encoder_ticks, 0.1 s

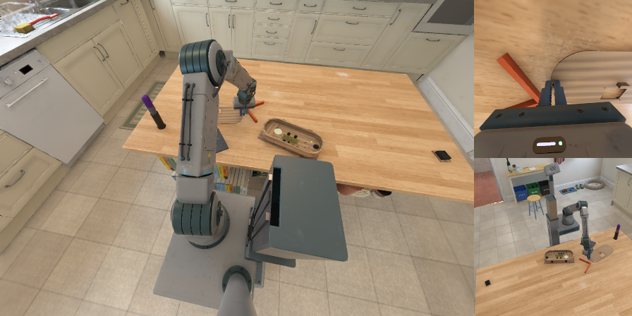R joints 83 47 -19 89 36 38 -49, 27 -620 23, 10 -22 -97, 95 30 3, 6. Torso joints 429. Base. Head -80 58. Camera -65 82 666, 9 -52 -85, -99 -17 0
2989,2584,1829,3064,2453,2479,1491,6,429,0,0,2048,1137,2709

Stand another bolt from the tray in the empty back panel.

2989,2583,1828,3065,2452,2481,1492,0,429,0,0,2048,1138,2709
